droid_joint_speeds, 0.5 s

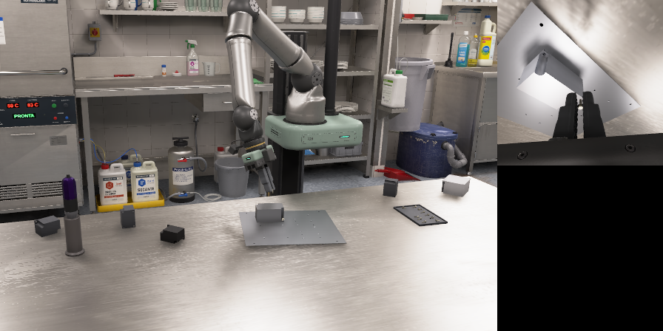R joints 73 48 29 118 7 20 -98, 401 -274 90, 31 26 -92, -64 77 0, 6. Torso joints 580. Base. Camera 1759 -798 595, -91 30 -29, 31 95 2

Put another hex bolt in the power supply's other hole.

[0.48, 0.40, 0.25, -0.25, 0.07, 0.08, -0.26, 1.00, 0.000, 0.000, 0.000, 0.000]
